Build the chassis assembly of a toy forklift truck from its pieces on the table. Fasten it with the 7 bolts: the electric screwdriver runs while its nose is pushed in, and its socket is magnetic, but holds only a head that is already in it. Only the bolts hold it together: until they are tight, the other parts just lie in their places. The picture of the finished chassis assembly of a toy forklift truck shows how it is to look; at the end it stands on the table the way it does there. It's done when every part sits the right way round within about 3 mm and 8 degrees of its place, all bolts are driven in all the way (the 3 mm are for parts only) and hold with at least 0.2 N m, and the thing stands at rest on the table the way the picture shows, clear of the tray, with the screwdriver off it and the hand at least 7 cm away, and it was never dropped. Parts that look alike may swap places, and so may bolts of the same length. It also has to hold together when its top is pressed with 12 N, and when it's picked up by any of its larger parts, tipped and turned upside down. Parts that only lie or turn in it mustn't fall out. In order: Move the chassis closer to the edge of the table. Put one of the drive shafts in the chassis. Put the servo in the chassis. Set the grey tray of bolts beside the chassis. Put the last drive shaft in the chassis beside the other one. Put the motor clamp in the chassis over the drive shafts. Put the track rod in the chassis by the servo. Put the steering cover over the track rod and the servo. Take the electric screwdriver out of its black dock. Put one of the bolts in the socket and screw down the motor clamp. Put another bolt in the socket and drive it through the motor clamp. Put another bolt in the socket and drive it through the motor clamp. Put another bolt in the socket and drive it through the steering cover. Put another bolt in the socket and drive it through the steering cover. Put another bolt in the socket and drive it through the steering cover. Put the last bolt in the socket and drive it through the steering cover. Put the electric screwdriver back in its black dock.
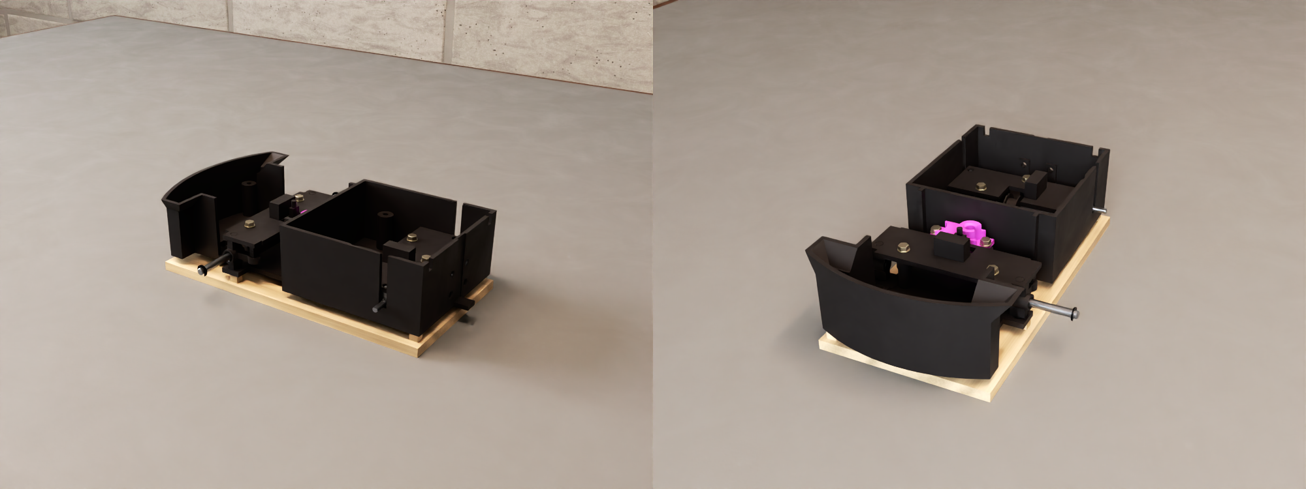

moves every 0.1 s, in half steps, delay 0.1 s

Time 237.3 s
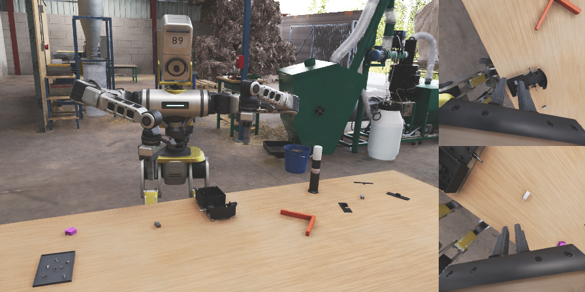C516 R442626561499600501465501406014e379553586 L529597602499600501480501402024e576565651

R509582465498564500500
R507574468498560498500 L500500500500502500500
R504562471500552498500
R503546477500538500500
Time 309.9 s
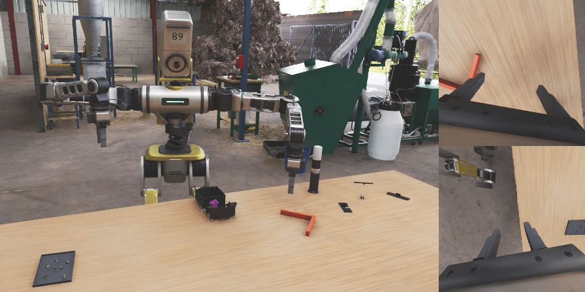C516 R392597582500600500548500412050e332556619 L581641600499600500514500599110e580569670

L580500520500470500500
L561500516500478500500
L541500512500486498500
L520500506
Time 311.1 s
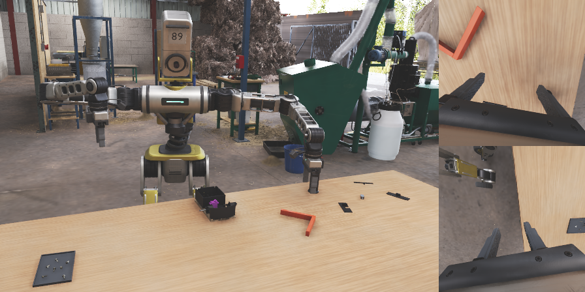C516 R389597584500600500544500410050e329556623 L592641598499600500500500600110e579569666

R477500515500506500500 L481498467500506500500 B500500466
R479500515500506500500 L479500468500506500500e495498468 B500500460
R481500514500506500500e490508522 L479500470500506498500 B500500453
R483500516500508500500 L480502472500506498500e494500473 B500500447
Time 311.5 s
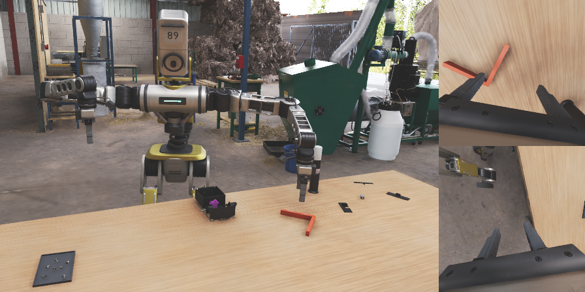C516 R373597596500600500528500404050e322558644 L577641574499600500517500599110e576569644

R483500516500506500500 L478500474500506500500 B500500441
R485498515500506500500 L478498476500506500500 B500500436
R487502515 L477500480500506500500 B500500431
R489500515500504502500 L480500482500506500500 B500500427
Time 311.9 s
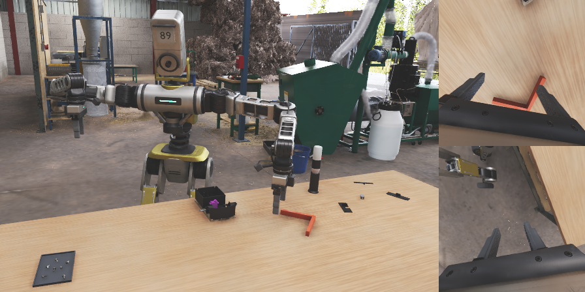C516 R354597619500600500502500400050e317559674 L544641544499600501543500590110e564570615

R491500514500504502500 L481500486 B500500423
R494500511500504500500 L483500489500502500500 B500500421
R496500509 L486500493500502500500 B500500419
R497500507500502500500 L491500496500502500500 B500500418
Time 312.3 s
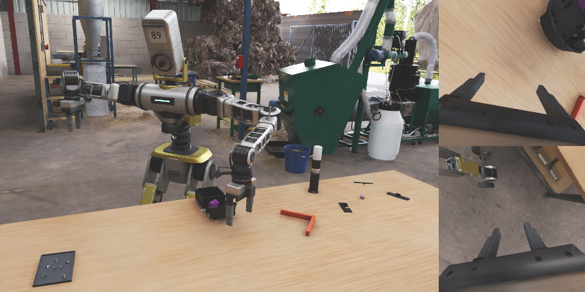C516 R342597646500600500475500403050e321560709 L505641523500600501565499576110e543570587

R497500507500502500500 L493500497498502500500 B500500418
L496500499 B500500418
R500500500 B500500420
R502500498 L504500501 B500500422
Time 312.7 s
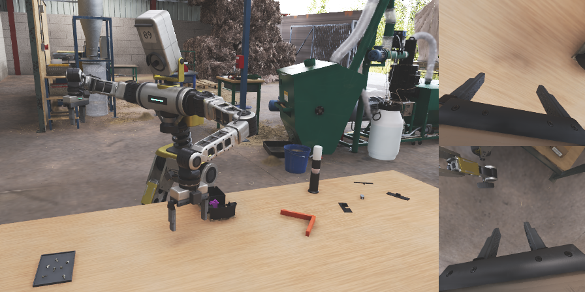C516 R338597671500600500454500411050e333560740 L469641514500600501580500559110e517570566

R501500494 L508500500 B500500425
R500500492502498500500 L513500501500498500500 B500500428
R500500490502496500500 L516500501500496500500 B500500432
R499500488500496500500 L518500500500496500500 B500500437
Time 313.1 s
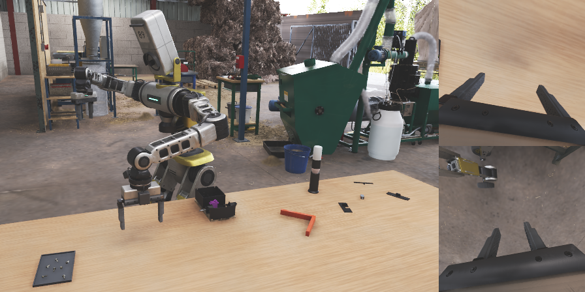C516 R339597694500600501436501423050e349560762 L435641513500600501591500541110e493570554

R499500484500496500500 L522500497500496500500 B500500443
R496500482500496500500 L526500497500496500500 B500500449
R496500480500496500500 L530500496500496500500 B500500455
R496500480500494500500 L532500495500494500500 B500500462
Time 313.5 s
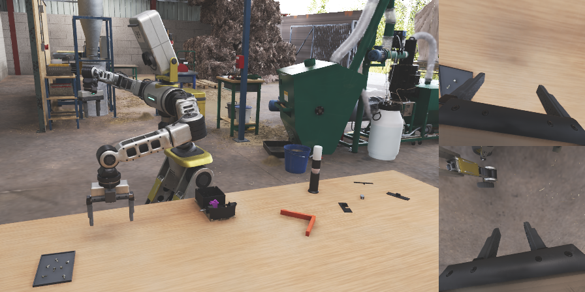C516 R342597707500600500427500432050e361559775 L415641516500600501596500529110e477570549

R493500477500494500500 L533500493500494500500 B500500469
R493500475500494500500 L535500492500494500500 B500500477
R493500475500494500500 L537500490500492500500 B500500485
R493498475500492500500 L539500490500492500500 B500500493
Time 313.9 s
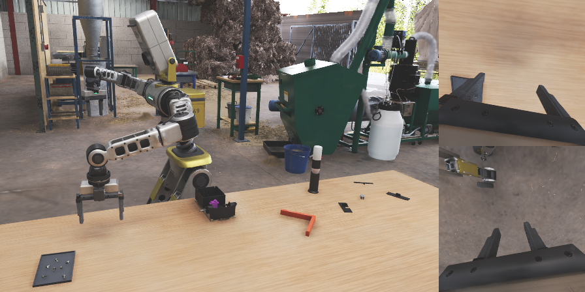C516 R343597710500600500425501434050e364557777 L410641517500600501596500527110e473569548

R493500475500492500500 L539500492500494500500 B505500498
R495500478500494500500 L533500493500494500500 B516500500
R495502485 L520502496 B530500500
R494502491500498500500 L506502499 B543500500
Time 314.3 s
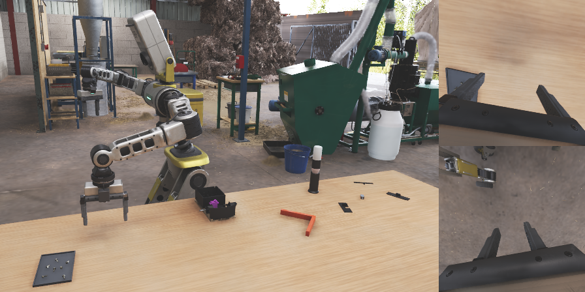C516 R336597703500600500428500431050e355556771 L411641513500600500595500531110e472568546

B553500500
R498500498 B558500500
B559500500
B556500500
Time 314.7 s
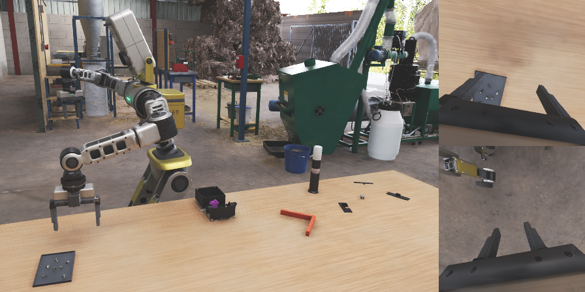C516 R310597692500600500428501430050e332556761 L386641502500600501595500531110e450568537

B550500500
L502500500 B541500500
B528500500
B514500500
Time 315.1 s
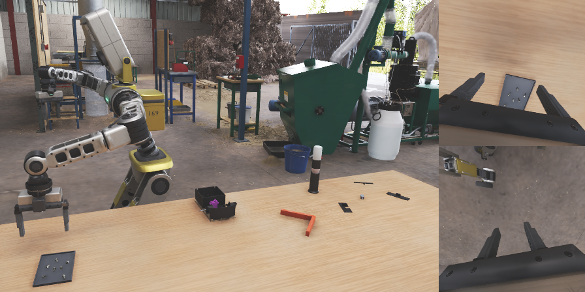C516 R296597685501600501428501430050e315556753 L371641496501600501595499531110e433568529

hold
hold
hold
hold
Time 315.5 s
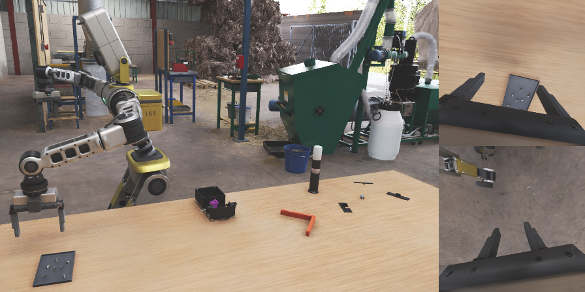C516 R296597685500600500428500430050e314556753 L371641496500600501595500531110e432568529

hold
hold
hold
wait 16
L507502492
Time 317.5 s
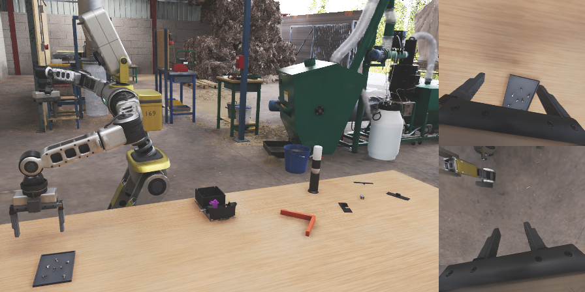C516 R295597685500600500428500430050e314556753 L371641495500600501595500531110e432568529

L519506482
L536512468
L552516454
L555516449
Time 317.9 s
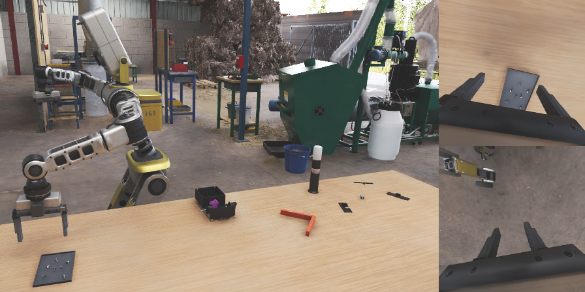C516 R295597685500600500428500430050e314556753 L378643489500600501595500531110e434568529

L551514450500502500500
L540514459
L528512469
L517506484
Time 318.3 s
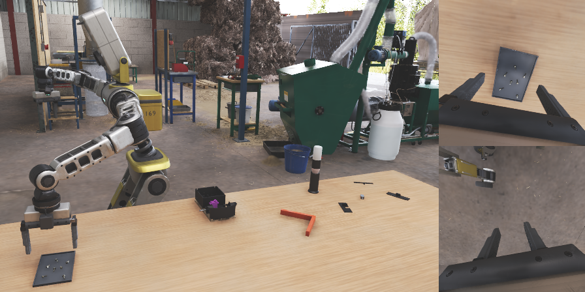C516 R295597685500600500428500430050e314556753 L387646480500600501595500530110e434568529

L509502494
hold
hold
hold
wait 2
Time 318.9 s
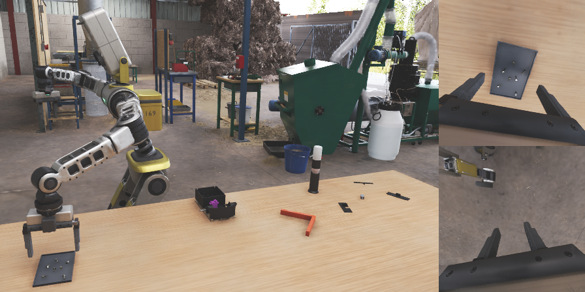C516 R295597685500600500428500430050e314556753 L388646479500600501595500530110e434568529

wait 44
L498510498
L498528498
L500544500
L500548498
